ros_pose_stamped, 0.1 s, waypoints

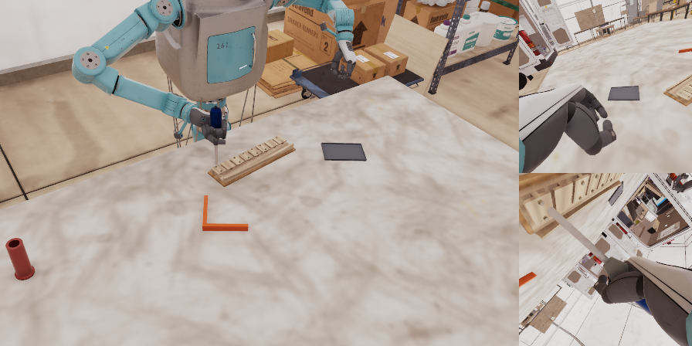R 520 -283 176, 94 -33 -1, 33 94 4, 0, tips 35 63 103, 20 36 69, 5 35 69. L 392 306 162, 0 -41 -91, -100 -1 0, 0, tips 18 -36 106, 18 -58 107, 7 -43 74. Base. Camera 1548 -922 1060, -61 47 -64, 57 82 6
right_pose: {position: {x: 0.5197, y: -0.2827, z: 0.1757}, orientation: {x: 0.133, y: 0.699, z: -0.106, w: 0.694}}
right_gripper: {position: 0.0000}
right_thumb: {thumb_x: 0.0354, thumb_y: 0.0631, thumb_z: 0.1029}
right_index: {index_x: 0.0197, index_y: 0.0364, index_z: 0.0694}
right_middle: {middle_x: 0.0053, middle_y: 0.0351, middle_z: 0.0691}
left_pose: {position: {x: 0.3920, y: 0.3056, z: 0.1625}, orientation: {x: 0.696, y: -0.686, z: 0.148, w: 0.149}}
left_gripper: {position: 0.0000}
left_thumb: {thumb_x: 0.0177, thumb_y: -0.0360, thumb_z: 0.1063}
left_index: {index_x: 0.0183, index_y: -0.0584, index_z: 0.1075}
left_middle: {middle_x: 0.0066, middle_y: -0.0434, middle_z: 0.0741}
base: {forward: 0.0000, left: 0.0000, turn_left: 0.000}

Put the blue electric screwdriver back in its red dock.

right_pose: {position: {x: 0.5195, y: -0.2827, z: 0.1762}, orientation: {x: 0.131, y: 0.704, z: -0.110, w: 0.690}}
right_thumb: {thumb_x: 0.0345, thumb_y: 0.0656, thumb_z: 0.1020}
right_index: {index_x: 0.0214, index_y: 0.0471, index_z: 0.0557}
right_middle: {middle_x: 0.0048, middle_y: 0.0441, middle_z: 0.0571}
left_pose: {position: {x: 0.3918, y: 0.3057, z: 0.1619}, orientation: {x: 0.696, y: -0.687, z: 0.149, w: 0.149}}
left_gripper: {position: 0.0011}
left_thumb: {thumb_x: 0.0178, thumb_y: -0.0360, thumb_z: 0.1063}
left_index: {index_x: 0.0182, index_y: -0.0583, index_z: 0.1074}
left_middle: {middle_x: 0.0065, middle_y: -0.0434, middle_z: 0.0738}
base: {forward: 0.0001, left: 0.0001, turn_left: 0.000}
